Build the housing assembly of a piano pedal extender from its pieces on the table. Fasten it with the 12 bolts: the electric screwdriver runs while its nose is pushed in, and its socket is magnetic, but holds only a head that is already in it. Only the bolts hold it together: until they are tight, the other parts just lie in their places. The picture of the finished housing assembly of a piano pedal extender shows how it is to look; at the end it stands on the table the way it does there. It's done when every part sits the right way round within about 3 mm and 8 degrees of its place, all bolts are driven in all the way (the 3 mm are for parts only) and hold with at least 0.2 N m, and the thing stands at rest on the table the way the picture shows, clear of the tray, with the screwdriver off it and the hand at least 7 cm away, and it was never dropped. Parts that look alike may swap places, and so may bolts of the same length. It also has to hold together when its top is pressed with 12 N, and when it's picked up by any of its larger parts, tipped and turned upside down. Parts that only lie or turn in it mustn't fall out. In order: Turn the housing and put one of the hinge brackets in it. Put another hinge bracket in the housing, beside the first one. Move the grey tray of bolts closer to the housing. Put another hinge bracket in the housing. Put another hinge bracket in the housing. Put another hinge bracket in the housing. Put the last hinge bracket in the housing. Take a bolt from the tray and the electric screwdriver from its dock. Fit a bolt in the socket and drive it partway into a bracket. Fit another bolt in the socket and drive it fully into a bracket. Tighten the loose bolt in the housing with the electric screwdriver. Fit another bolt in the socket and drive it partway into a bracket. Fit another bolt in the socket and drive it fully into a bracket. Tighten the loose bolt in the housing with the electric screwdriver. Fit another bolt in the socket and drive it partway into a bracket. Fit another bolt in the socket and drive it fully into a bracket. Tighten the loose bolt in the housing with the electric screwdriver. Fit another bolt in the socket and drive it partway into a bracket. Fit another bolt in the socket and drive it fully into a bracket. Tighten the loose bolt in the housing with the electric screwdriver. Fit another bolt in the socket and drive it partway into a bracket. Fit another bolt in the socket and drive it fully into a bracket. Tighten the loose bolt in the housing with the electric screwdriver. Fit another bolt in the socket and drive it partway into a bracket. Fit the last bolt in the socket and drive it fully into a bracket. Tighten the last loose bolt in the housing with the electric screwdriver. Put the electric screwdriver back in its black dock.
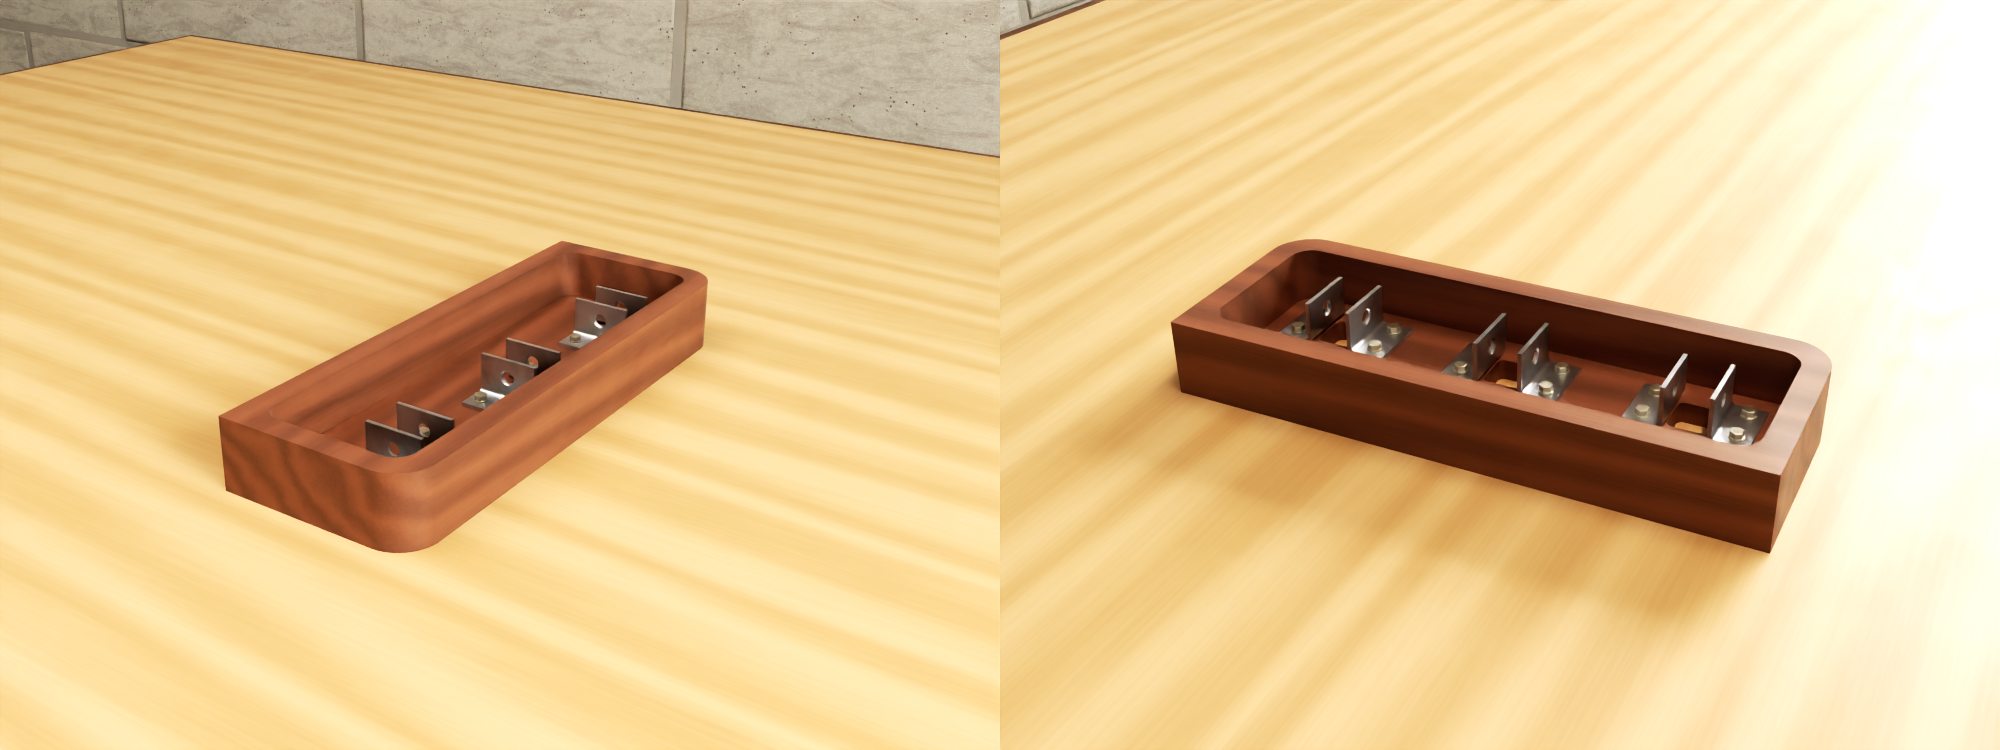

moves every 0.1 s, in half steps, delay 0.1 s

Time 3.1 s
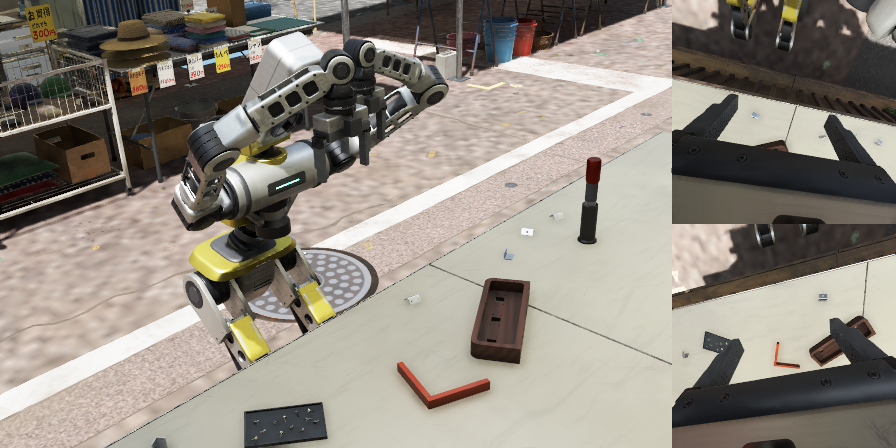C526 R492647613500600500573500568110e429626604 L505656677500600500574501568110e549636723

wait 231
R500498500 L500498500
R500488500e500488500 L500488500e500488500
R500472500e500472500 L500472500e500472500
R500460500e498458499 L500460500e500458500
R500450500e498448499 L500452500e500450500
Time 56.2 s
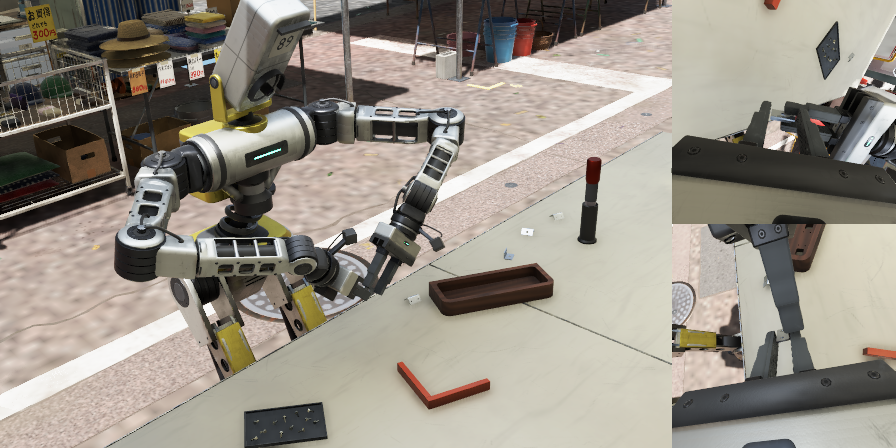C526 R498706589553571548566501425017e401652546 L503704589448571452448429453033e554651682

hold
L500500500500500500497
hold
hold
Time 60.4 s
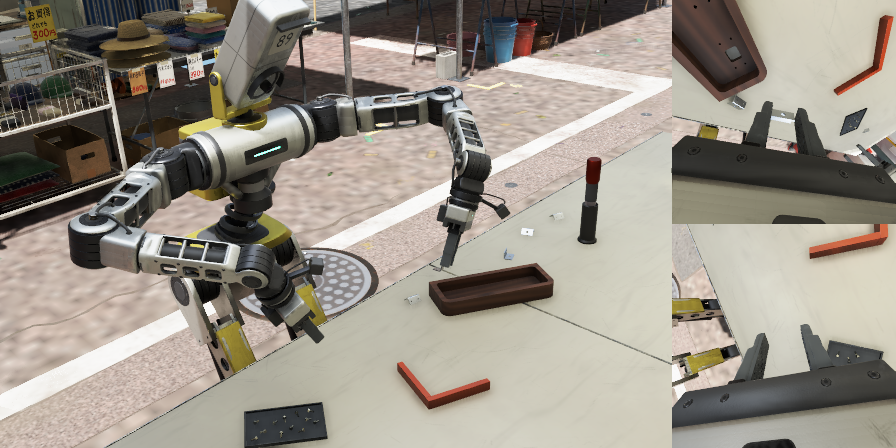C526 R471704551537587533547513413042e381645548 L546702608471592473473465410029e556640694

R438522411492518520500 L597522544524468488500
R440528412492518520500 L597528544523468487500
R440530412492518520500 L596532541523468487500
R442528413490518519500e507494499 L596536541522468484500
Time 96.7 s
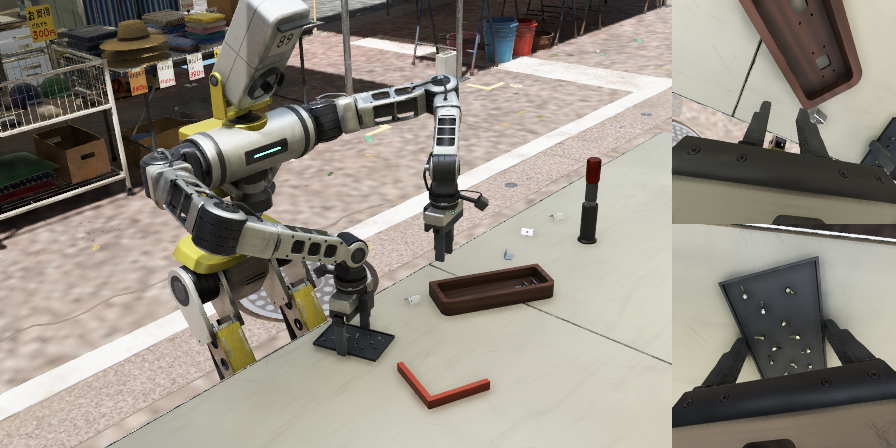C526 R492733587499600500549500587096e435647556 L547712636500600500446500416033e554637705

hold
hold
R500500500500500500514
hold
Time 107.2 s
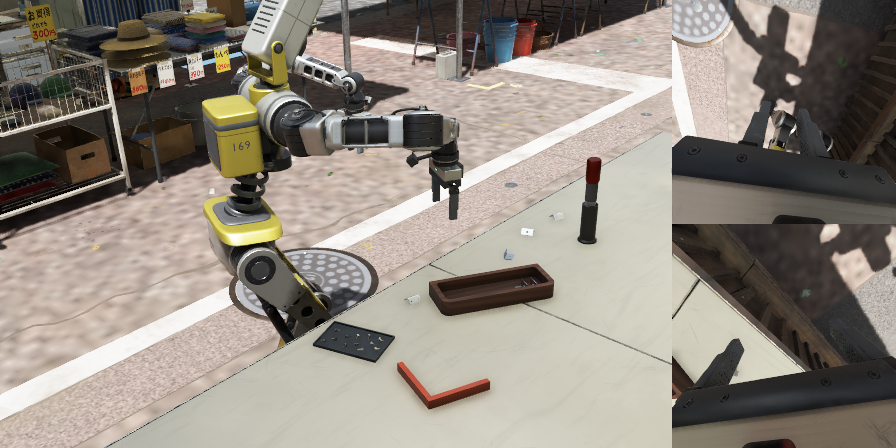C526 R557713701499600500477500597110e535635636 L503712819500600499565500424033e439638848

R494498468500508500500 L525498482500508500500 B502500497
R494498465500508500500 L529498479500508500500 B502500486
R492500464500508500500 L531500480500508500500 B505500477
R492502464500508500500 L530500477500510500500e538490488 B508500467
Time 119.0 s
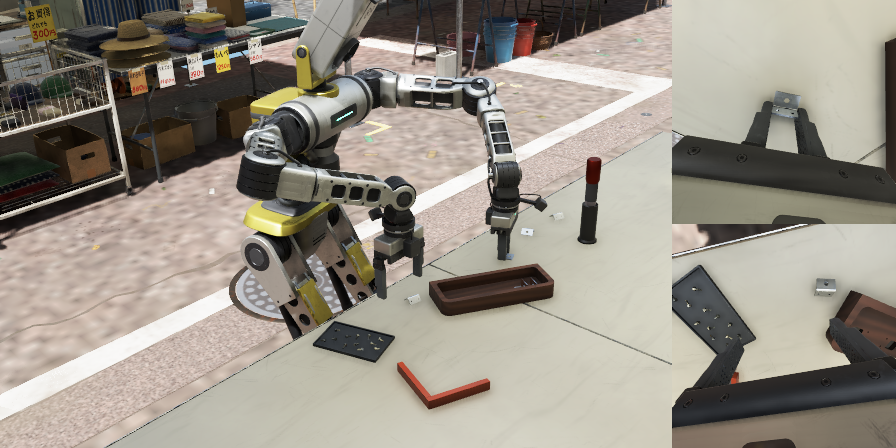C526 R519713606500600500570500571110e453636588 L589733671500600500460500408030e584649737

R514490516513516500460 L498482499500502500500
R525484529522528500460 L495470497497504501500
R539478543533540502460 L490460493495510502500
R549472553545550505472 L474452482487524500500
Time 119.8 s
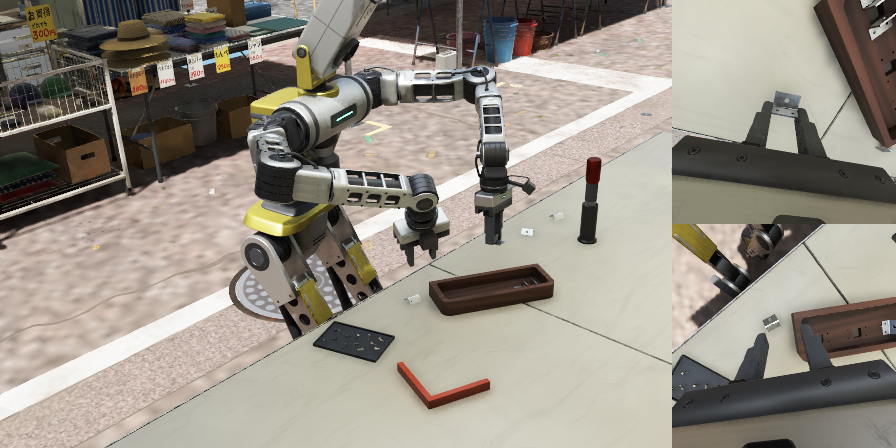C526 R534704623504589545597486520042e462639589 L579719665499598483435486425030e585643743

R541486542540538519500 L416466445456568481500
R529490531529526513500 L416472445456566477500
R518494518518514509500 L418478446453564473500
R509498509509506505500 L426482452456556472500
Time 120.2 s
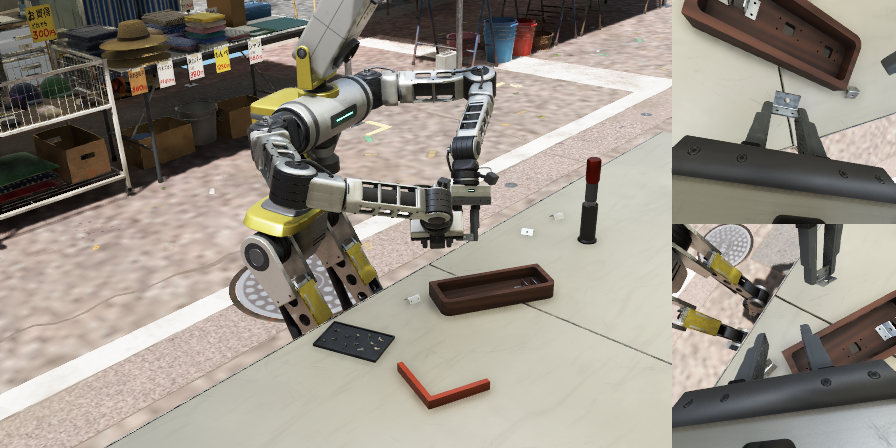C526 R543701632509573568599498488042e468643590 L561712653495588452405481474030e586643745

L437486460462544473500
L455492470474530480500
L472496481484518487500
L487498491492508494500
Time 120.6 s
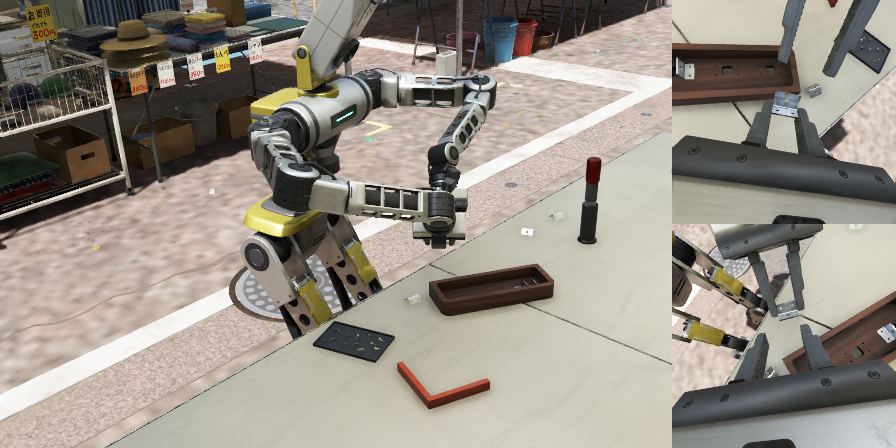C526 R544701633510570570599501485042e469644590 L547708644490573432401498512030e585649742

hold
L500500500500500500500
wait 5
R501502503
R502508510498500499500
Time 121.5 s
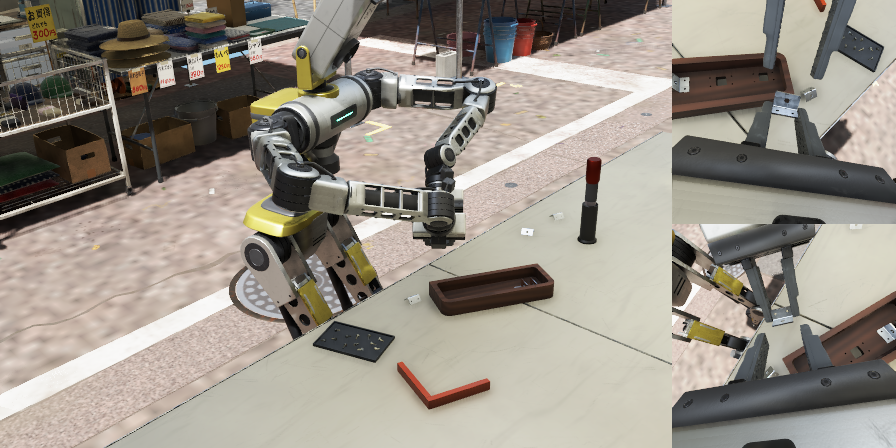C526 R544701633510570570599501485042e469644590 L545708643490571430401501515030e585650742

R501514519
R502518522499500497500
R502518522
R502516517
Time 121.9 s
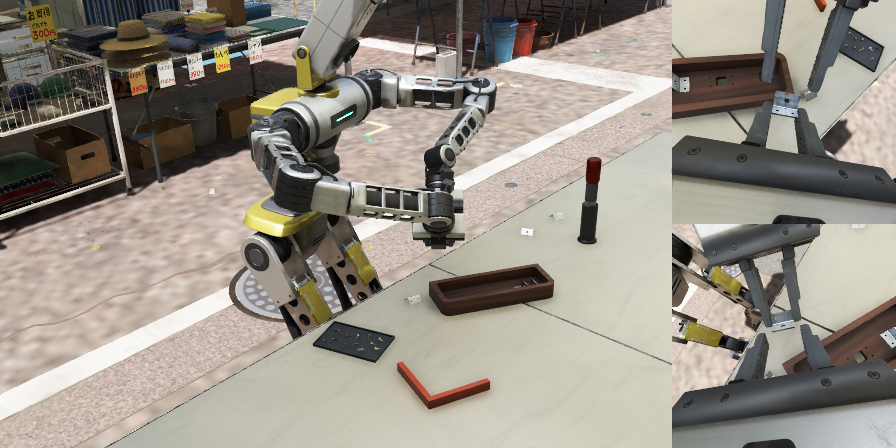C526 R544704637511571570599500485042e469645590 L545708643490571430401501515030e585650742

R501510512
hold
hold
R500500500500502500497
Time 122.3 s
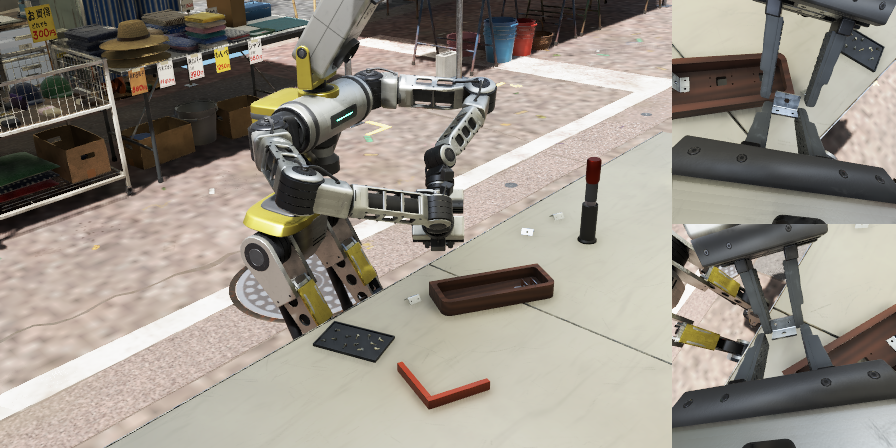C526 R544706639511571570599499486042e470646590 L545708643490571430401501515030e585650742

hold
R500502500500500500497
hold
R500500500500500500497
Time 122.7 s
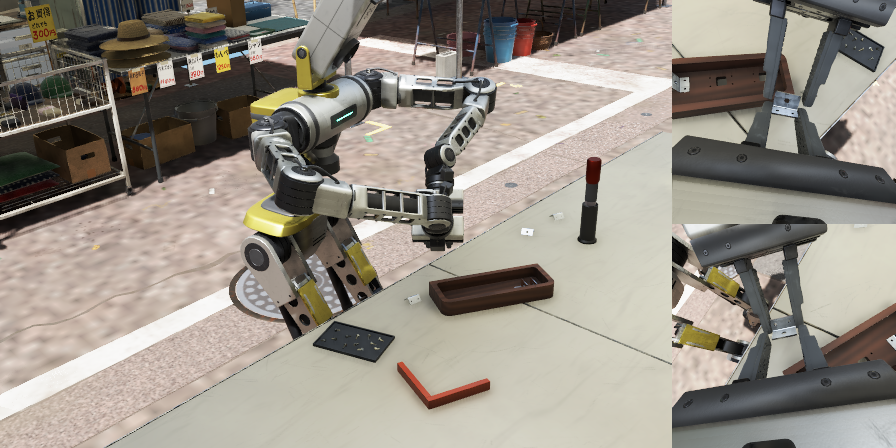C526 R544706639511571570599499485036e470646590 L545708643490571430401501515030e585650742

hold
R500500500500500500497
hold
R500500500500500500497
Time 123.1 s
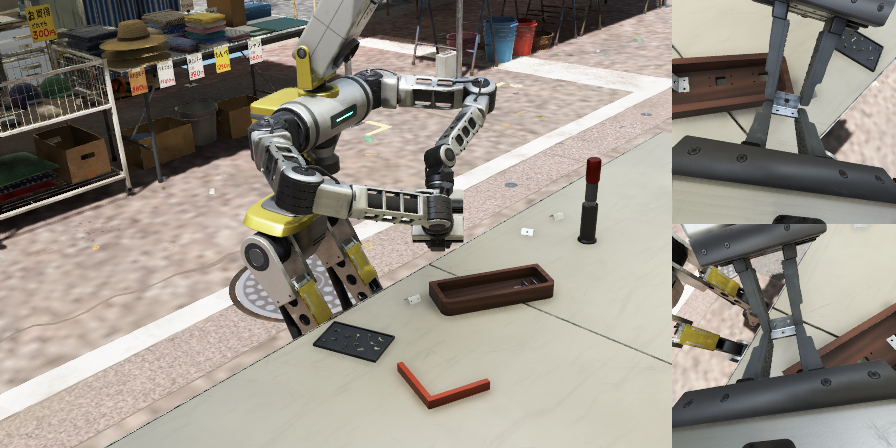C526 R544706639511571570599499485030e470646590 L545708643490571430401501516030e585650742

L502500501
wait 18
L500500500500500500514
L500500500500500500512
L500500500
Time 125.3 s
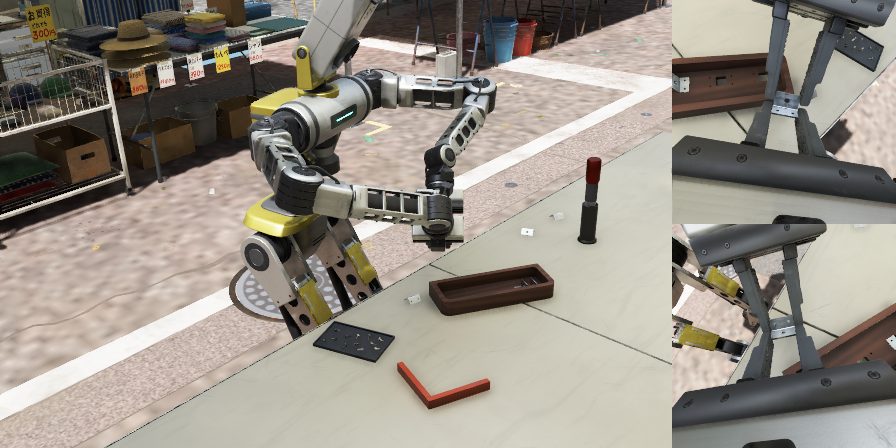C526 R544706639511571570599499485029e470646590 L545708643490571430401501516043e585650742

hold
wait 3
L499498502
R501498498 L500494504
R501496494499500502500 L502488513e503482511
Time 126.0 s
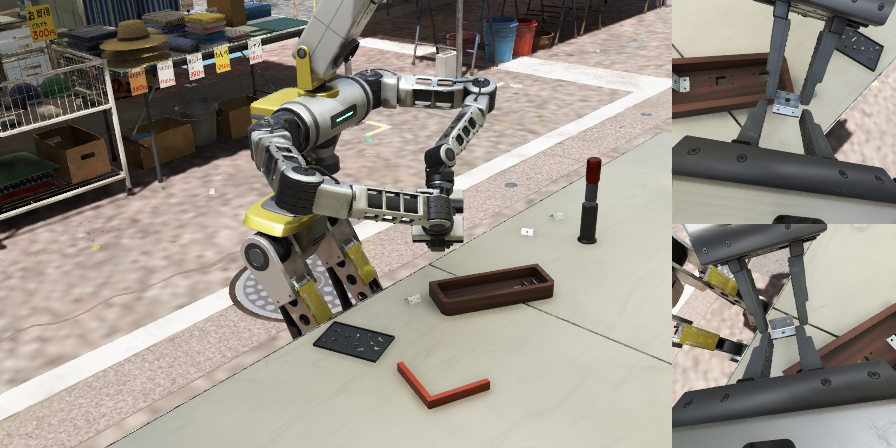C526 R544706639511571569599499485029e470646590 L545708643490571430401501516042e585650742

R506494489497504505500e506488501 L506482523503500499500
R515494485491514513500 L520478535505502498500
R525496482484522521500 L537482546511504497500
R536506478477534531500 L555496558519506494500
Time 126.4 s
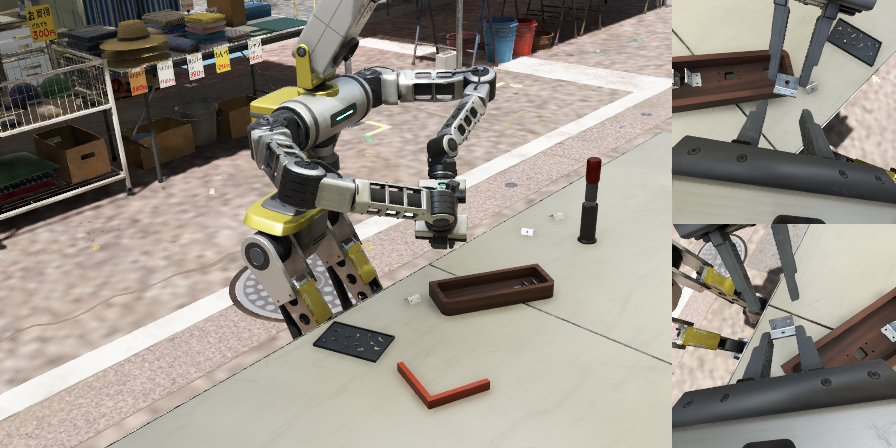C526 R547705637511575565597505478029e471643591 L548704649490573432401502517042e586644746

R548510473470544536500 L570502564523506492500
R553514476467552537500 L579508569525508491500
R555518477466556534500 L583514571528510490500
R556522475464558531500e576460553 L583518571528510490500
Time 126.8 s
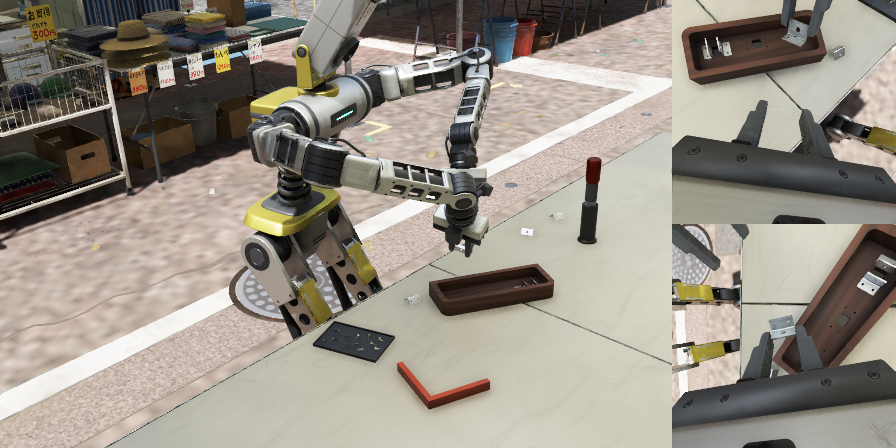C526 R557707631507590544580521443029e484635596 L564705663492584446403505522042e586634757

R555524477462560525500 L583522571530510491500
R557526478462560521500e572492560 L584526571529510493500
R552530478465556515500 L584528569529510493500
R542534481471546512500e550530547 L582532568529510493500
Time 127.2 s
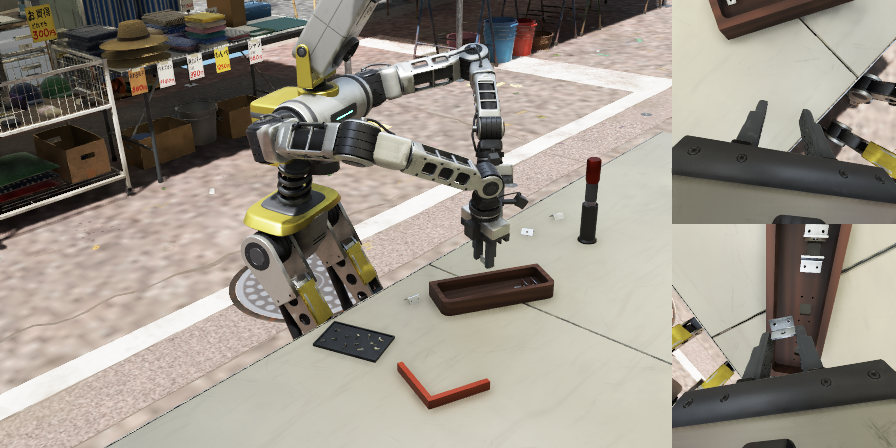C526 R569713626502599515543512410029e500630608 L583710679495594466405506531042e585633765

R530538486478534507500 L580538567527510492500
R516542490487522502500 L577542563526510493500e502508492
R508540493493510501500e511534508 L574544561525510495500
R500536496 L570542557523508494500
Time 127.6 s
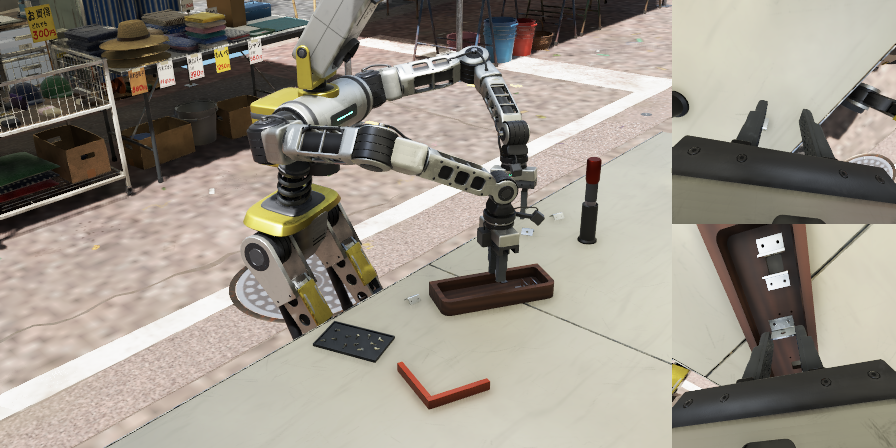C526 R575721623499600500521500402029e509636617 L601718693497599486408503539042e585635766

R499530497 L560542550521506495500
R501522498 L540540535515506497500
R501512498 L523538521510504498500
L511534510
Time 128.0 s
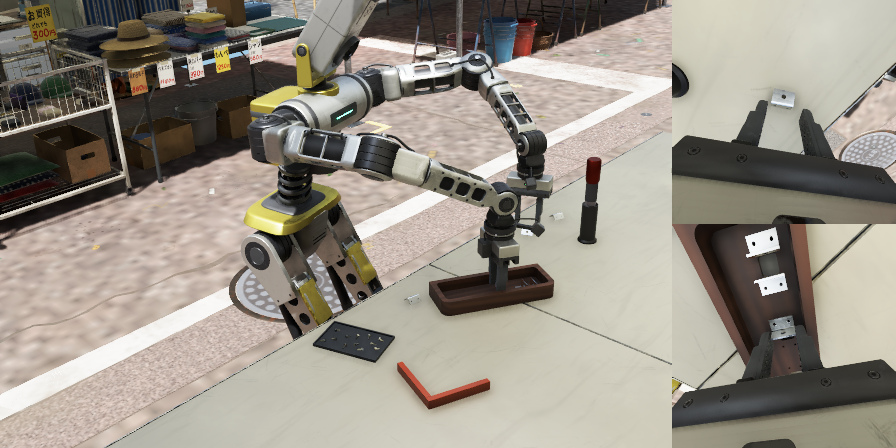C526 R575727623499600500521500402029e510642617 L612727703499600499410500544042e586639762

L504528505
L500518500
L501510498
hold
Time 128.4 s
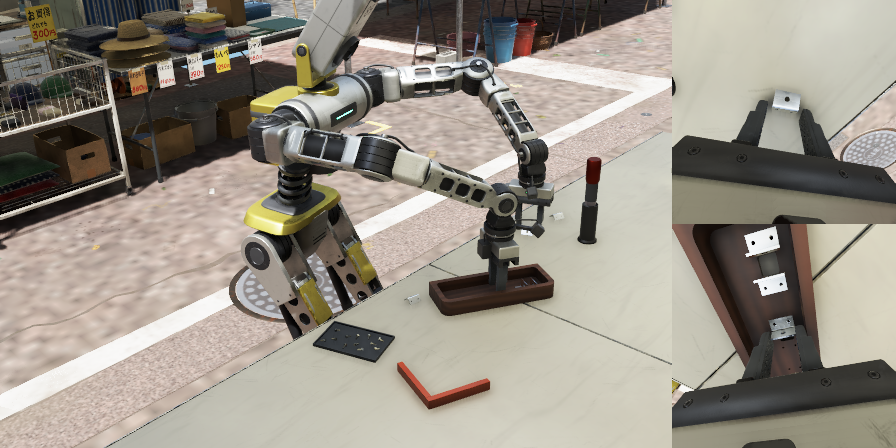C526 R575727623499600500521500402029e510642617 L613733703500600500410500544042e586642760

hold
L498500499
hold
hold
hold
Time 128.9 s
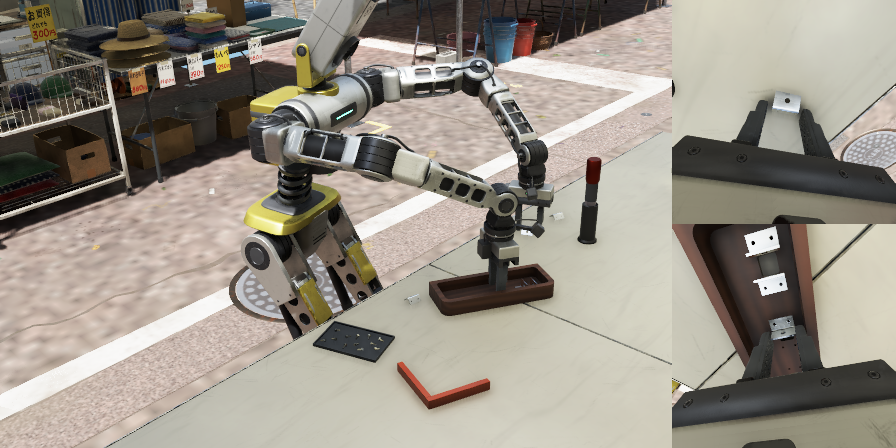C526 R575727623499600500521500402029e510642617 L613733703500600500410500544042e586642760

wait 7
R501502498 L500500500500500500483
R501506498
R501506498
hold
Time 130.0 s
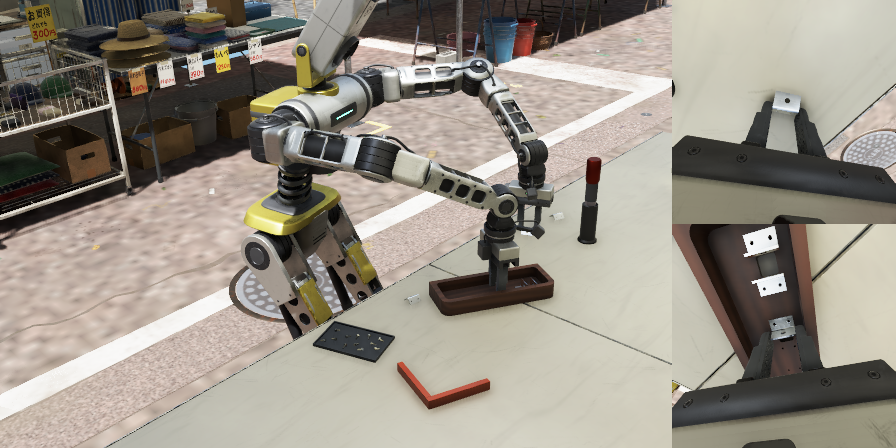C526 R575728622499600500521500402029e510643617 L613733703500600500410500544029e586642760

L500500500500500500494
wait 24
R500500500500500500504
L500496500
L500490500
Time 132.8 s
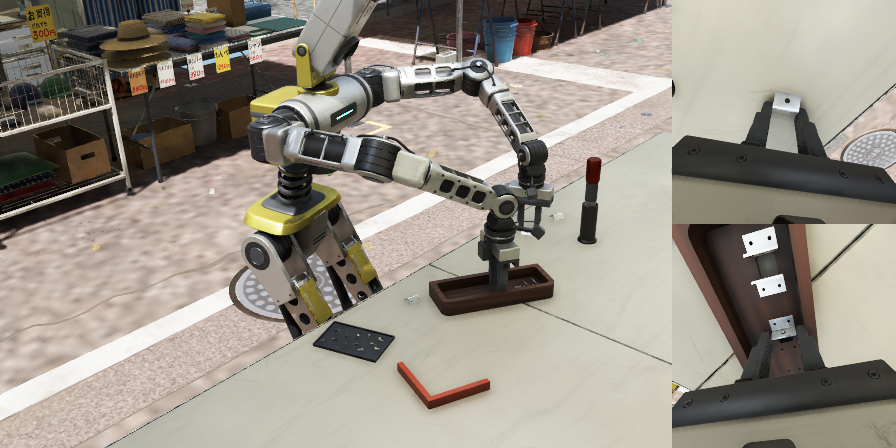C526 R575728622499600500521500402033e510643617 L613733703500600500410500544030e586642760

L499478497499502502500
L495466493495504504500
L483458484491508513500
L466454471483514525500
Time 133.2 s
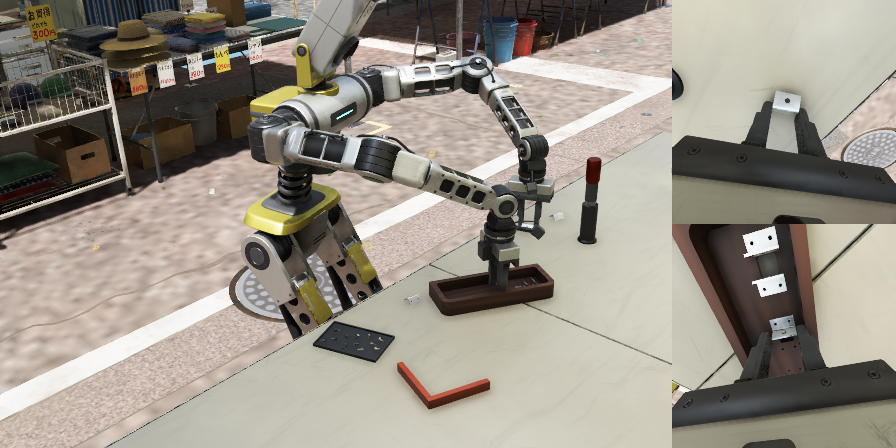C526 R575728622499600500521500402033e510643617 L612728703499600499411499545030e586640761

R501498498 L451454456475520534500
R501496498 L439456443467526541500
R501488498 L431458437460528547500
R500476500 L429460438455526547500
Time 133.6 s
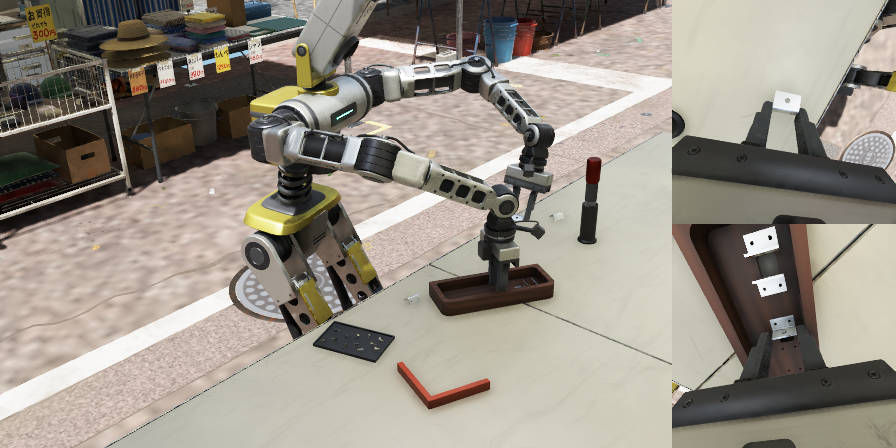C526 R575728622499600500521500402033e510643617 L602718694473595483420488559030e586642763

R498464504501500498500 L429464438452524545500
R496456512503498495500 L431468434449524541500
R499450524509496487500 L437474440451520537500
R496450541515492476509 L445478451456516533500
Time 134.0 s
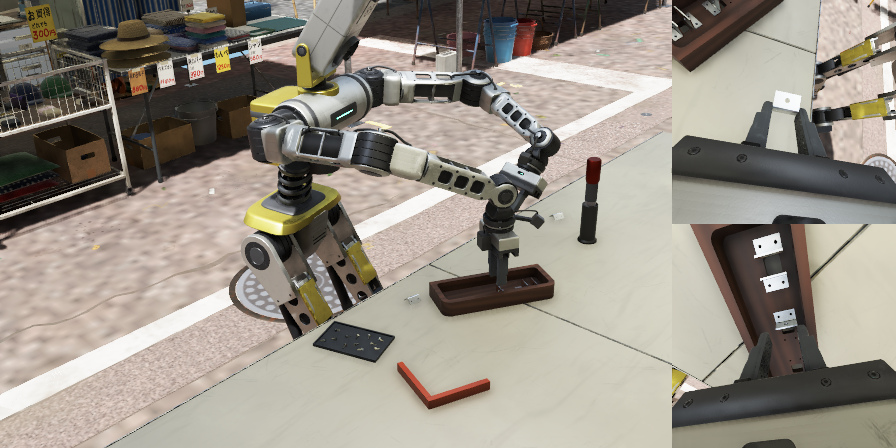C526 R575721623502600501521500402033e508638615 L586710680439570462438489578030e586652761

R494454558520488463500 L459484462464512526500
R492458575525484452500 L472492476476508517500e497526485
R491460581528482447500 L484496487488502510500
R489462582527484444500 L494498495495500504500
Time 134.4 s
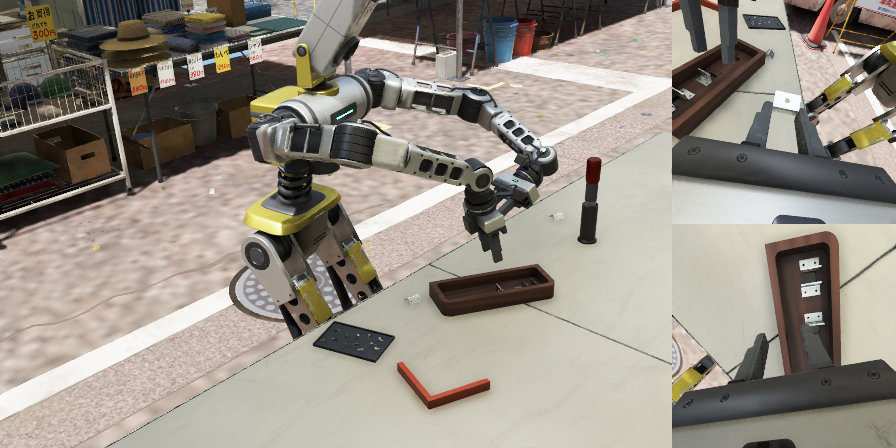C526 R574711635527595516531507405042e496630605 L577707671424544453447499585030e584661757

R490466574522486449500
R490478562518488457500
R492484554514490464500e474530480 L502502501
R489486555514490464500e464582470
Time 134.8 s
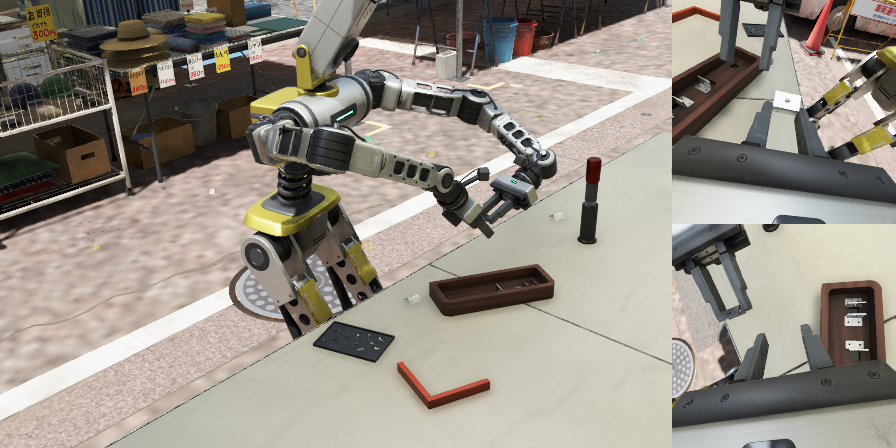C526 R572703651557574534544507410042e486629598 L576706670423542452447500585030e584662757

R490484558516492461500
R492482554514494460500
R495484540510496467500
R497490523507498479500
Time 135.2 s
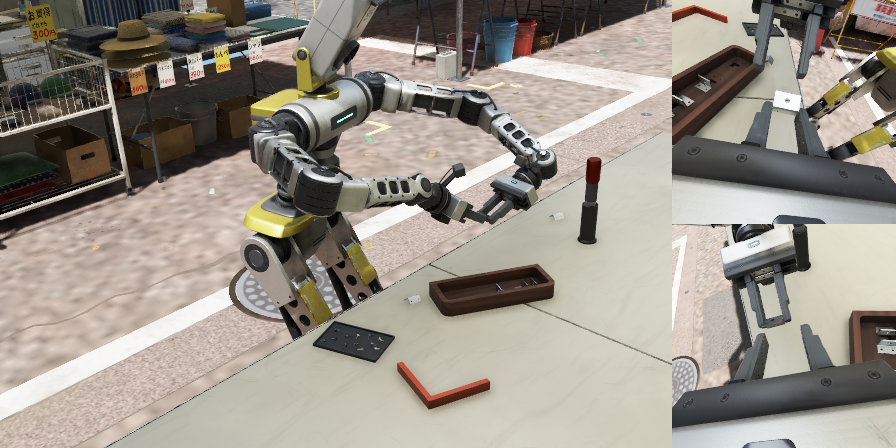C526 R570699664573551546551504414042e478652593 L576707671423542452447500585030e585663757

R499496511503498490500
R499500502
hold
hold
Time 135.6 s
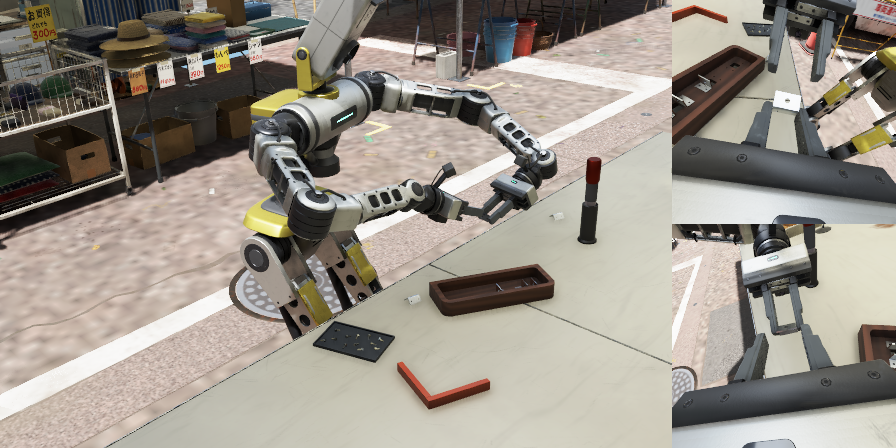C526 R569698667577543548553501415042e475660593 L576707671423542452447500585030e585663757

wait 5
R504502502
R507504504499500497500
R512508507e507520508
R519510510
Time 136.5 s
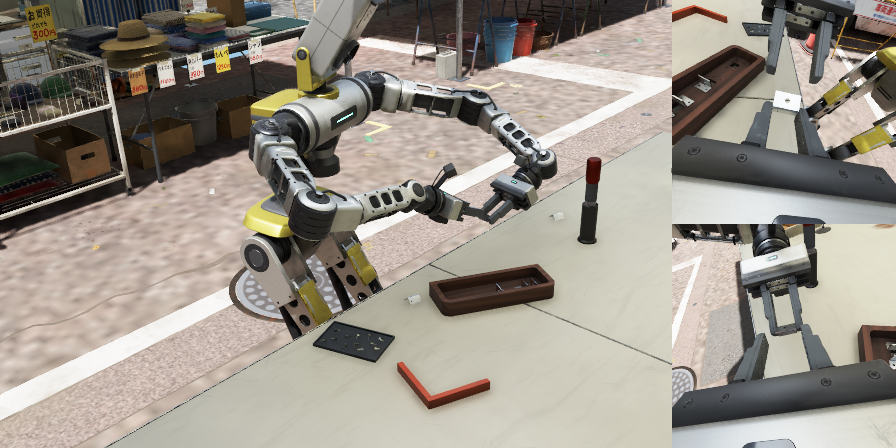C526 R570699667577542548553500415042e476662594 L576707671423542452447500585030e584662757

R521510511
R519510510
R515508510
R510504507
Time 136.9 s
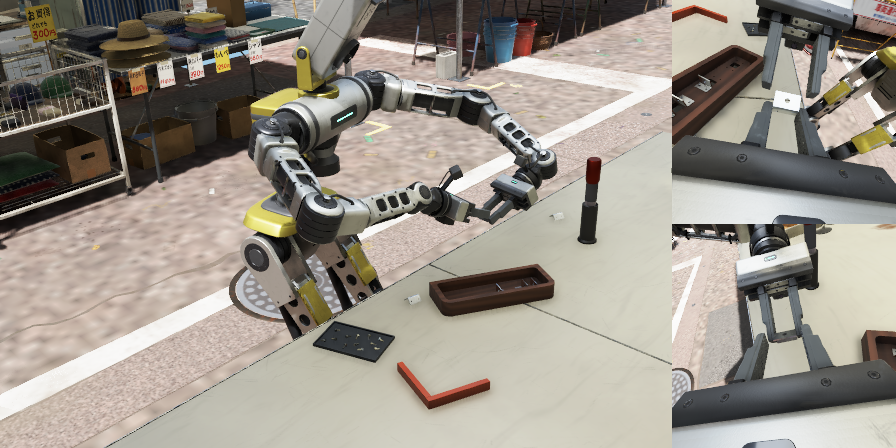C526 R574701669577542548553500415042e479664596 L576707671423542452447500585030e584662757

R505502503
R502502501
hold
hold
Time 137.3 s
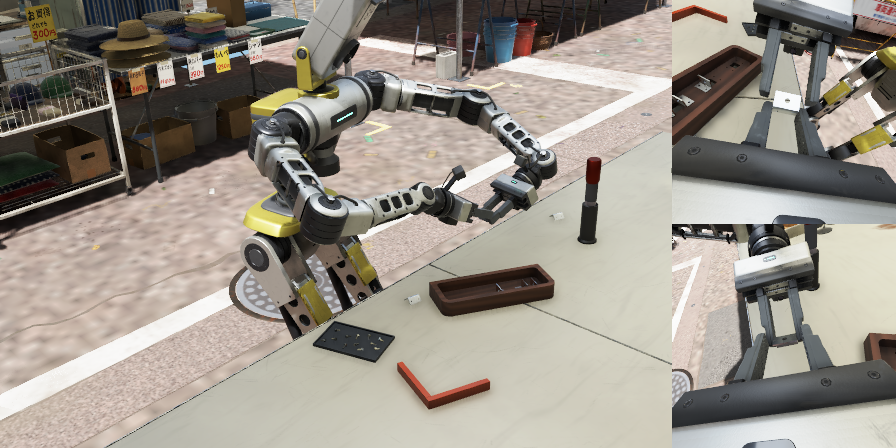C526 R576701670577542548553500415042e481665597 L576707671423542452447500585030e584662757

R500500500499500502497
hold
R500500500500500500497
hold
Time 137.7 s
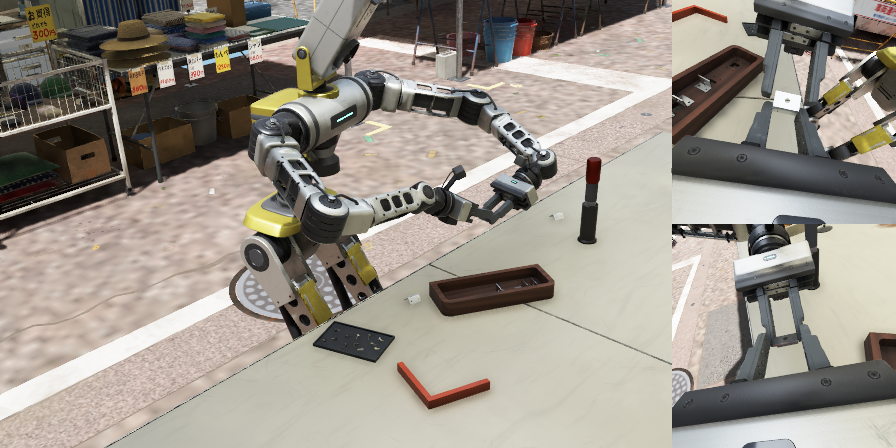C526 R576701671577543548553500415039e481665597 L576707671423542452447500585030e584662757

R500500500500500500497
hold
R500500500500500500497
hold
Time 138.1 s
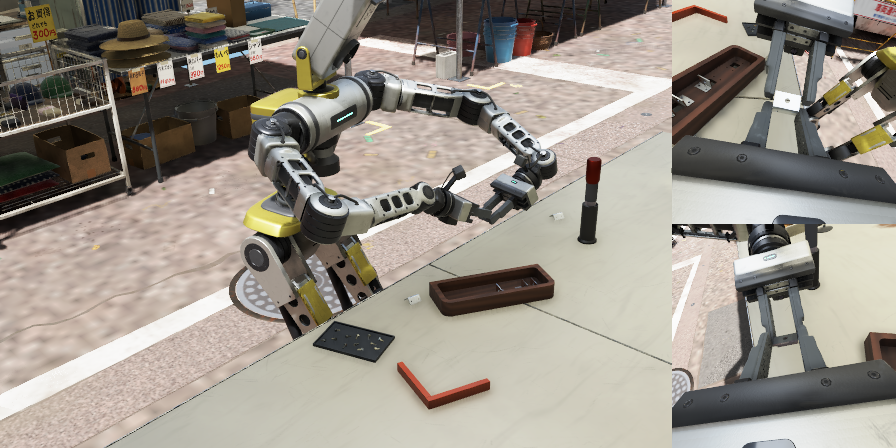C526 R576701671577543548553500415033e481665597 L576707671423542452447500585030e584662757

R500500500500500500497
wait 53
L500500500500500500515
L500500500500500500512
hold
hold
hold
hold
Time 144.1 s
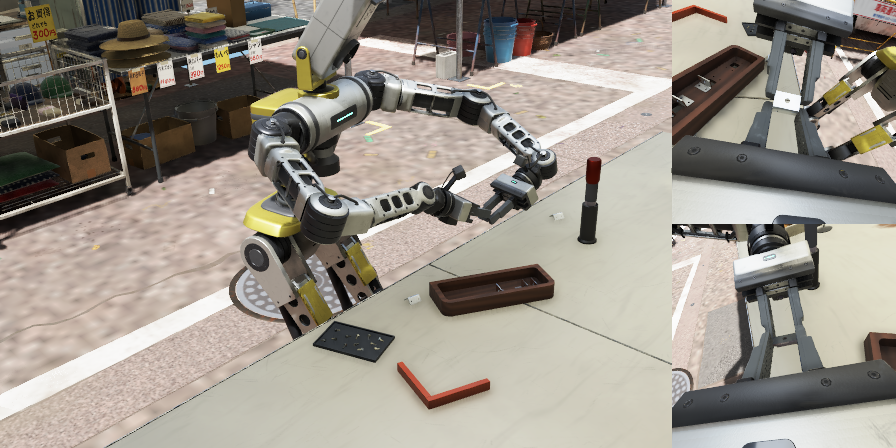C526 R576701670577543548552500415030e481665597 L576707671423542452448500585034e584662757

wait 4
L502498501
R497498496 L508494506
R494496490499500502500 L517490511
R491498479497500510500 L529490522507498499500
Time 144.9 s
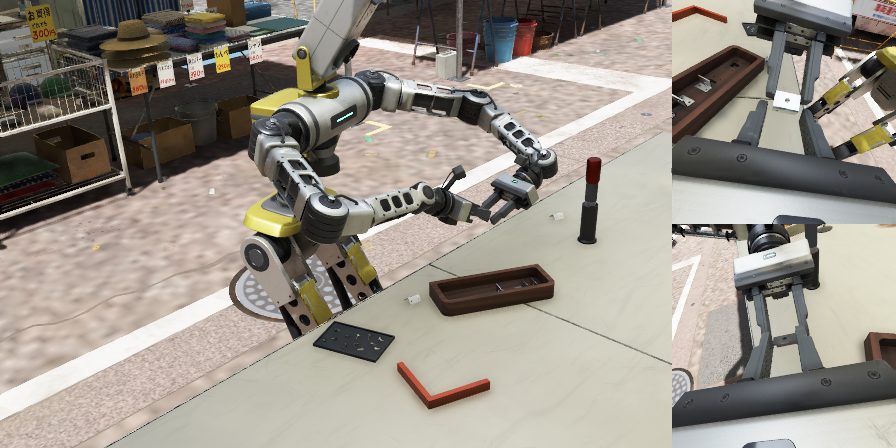C526 R576701670577543548553500415030e481665597 L577706671423542452448500585042e585662757

R491500466494502520500 L544492537515494497500
R493504453490506528500 L554498548526488493500
R496510444488508536500e523390503 L554506556536482492500
R499514434485510542500e525402513 L558510562541480490500e502464526
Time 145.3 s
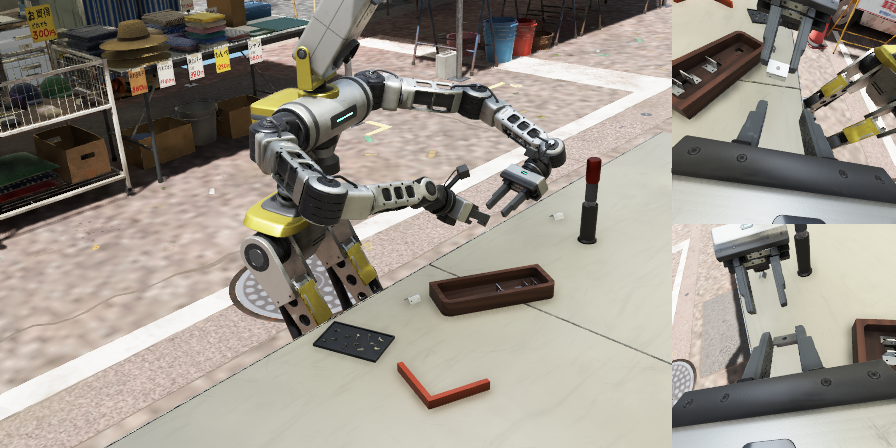C526 R574702662570558543550504413030e483645595 L587705680428552454442490581042e585656761

R499518425481512549500e523436517 L566518573549474488500
R495526423480512555500 L571526580556466484500
R498526422479514557500 L572518583555462481500
R496534421477516556500 L571520585553460480500
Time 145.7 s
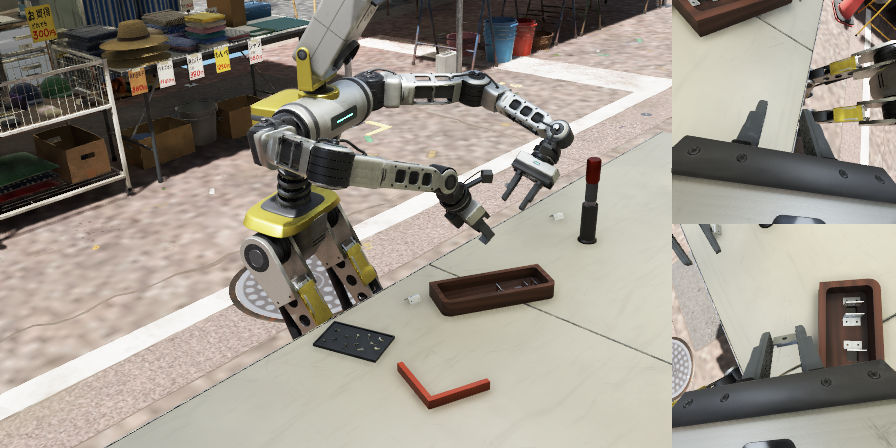C526 R573706647550582529541508409030e487636598 L600708694441571462426472561042e585651766

R497540419477516553500 L577522581550456479500
R498542422475516548500 L580524576547452475500e497470514
R498540436477514540500 L583530566544446471500
R498540452482510529500 L583538553542444468500
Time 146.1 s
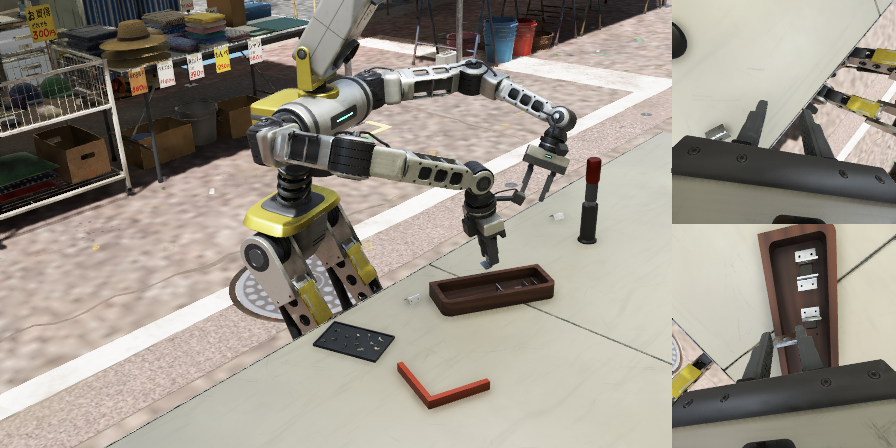C526 R573714629515598510527505404030e499636606 L617713712465591477407469521042e585644771

R498544470488506519500 L576548531537446468500
R500540482494504508500 L564550511529454470500
R499536493 L543550500519466476500
R499530497 L525548495513480484500
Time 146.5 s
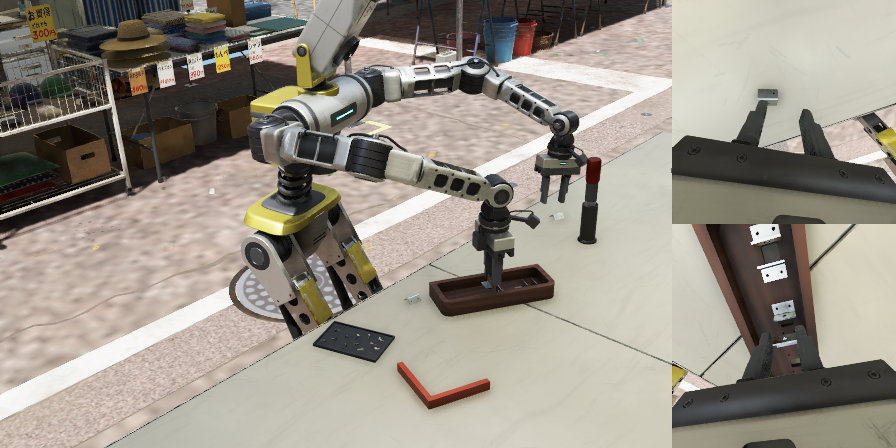C526 R572723622500600500521500402030e506641612 L633723720493600495403492476042e586643766

R498522499 L512542495505490494500
R500512500 L503532495
R499506502 L499522497
L499514497
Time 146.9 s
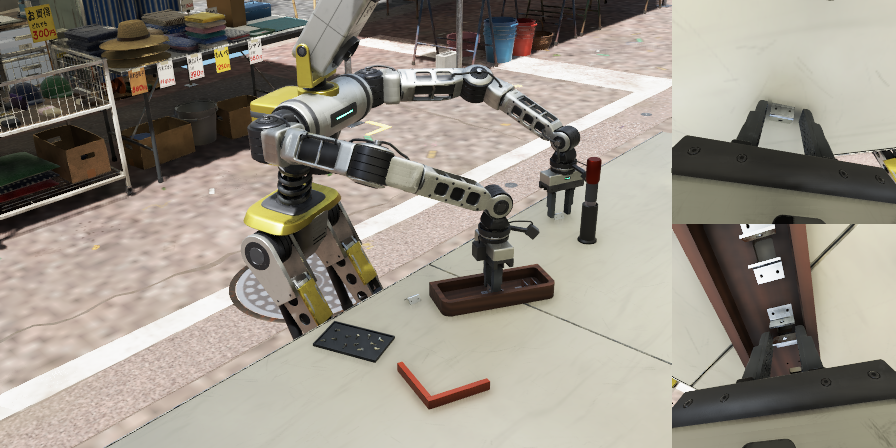C526 R572728621500600500521500402030e506644613 L637731719499600500406499466042e586648761

R500500500
hold
hold
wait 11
R501502498 L500500500501500498483
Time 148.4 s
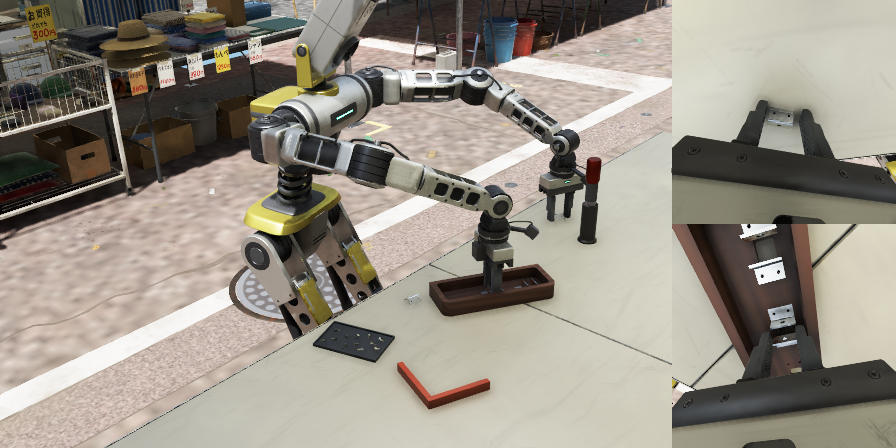C526 R572728622500600500521500402030e506644613 L637733719499600500406500466042e586649760

R500504496
hold
hold
R501500498
L500500500500500500494
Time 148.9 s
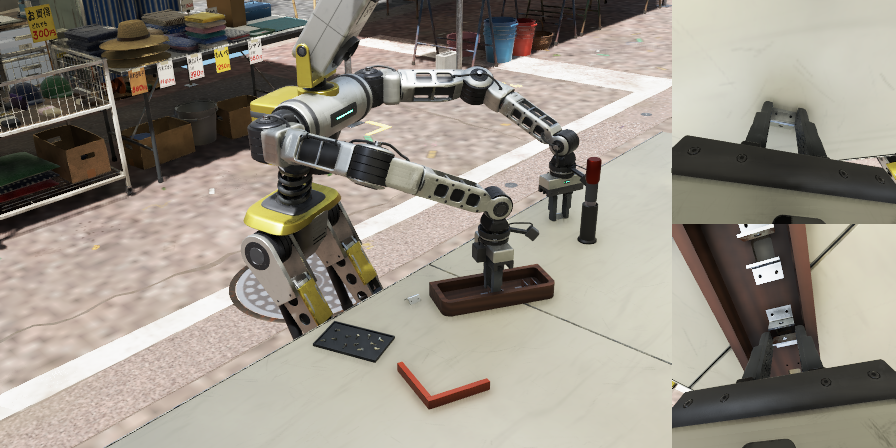C526 R572728621500600500521500402030e506644613 L637733719500600500406500466030e586648760

hold
hold
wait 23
R500500500500500500504
L500494500
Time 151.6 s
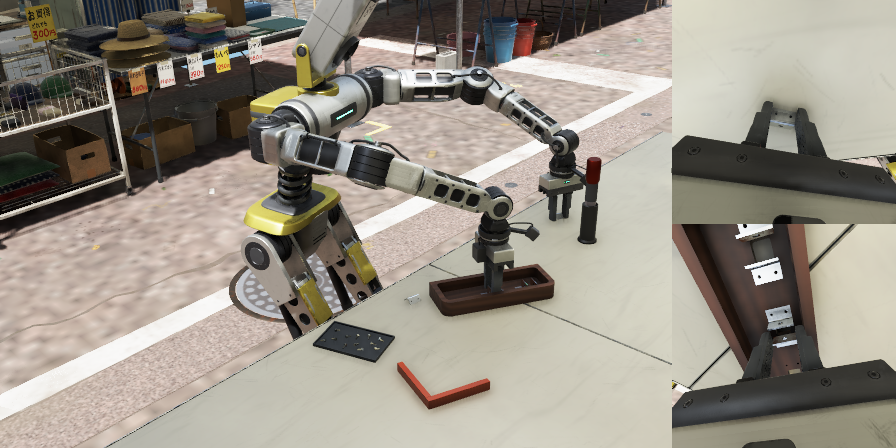C526 R572728621500600500521500402030e506645613 L637733719500600500406500466030e586648760

L500486500
L498476499497498501500
L495468497496494503500
L489464492492480503500
